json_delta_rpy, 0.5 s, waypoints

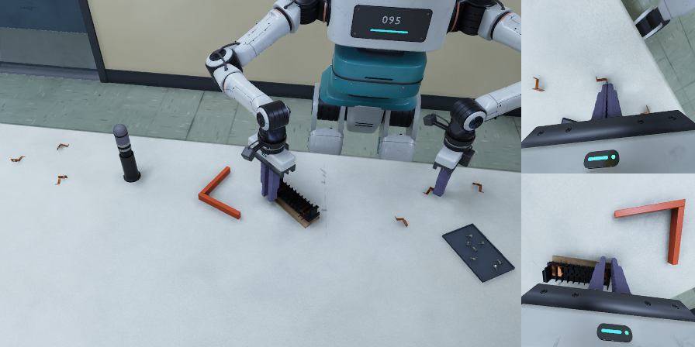R 524 -278 23, 2 -2 -100, -67 -74 0, 14. L 436 177 14, 0 0 -100, -87 49 0, 1. Base. Camera 1391 -180 961, -70 -10 -70, -14 99 0

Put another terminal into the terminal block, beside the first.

{"right": {"position": {"x": 2.6, "y": -1.7, "z": 6.3}, "grip": 0.06}, "left": {"position": {"x": -1.3, "y": -0.6, "z": 10.4}, "rotation": {"roll": -0.2, "pitch": 0.0, "yaw": 0.2}, "grip": 0.00}}
